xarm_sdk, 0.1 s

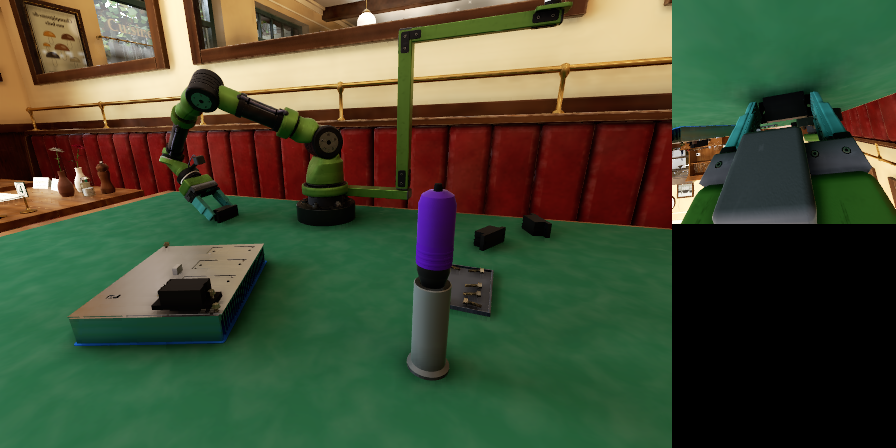R 104 -303 23, -2 71 -71, -100 -2 0, 72. Camera 831 410 283, -86 -40 -31, -40 91 -4
arm.set_servo_cartesian([103.7, -303.4, 22.9, 179.7, 44.9, -88.9])
arm.set_gripper_position(652)

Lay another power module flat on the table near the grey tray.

arm.set_servo_cartesian([103.3, -301.9, 21.6, 179.7, 44.8, -88.9])
arm.set_gripper_position(742)
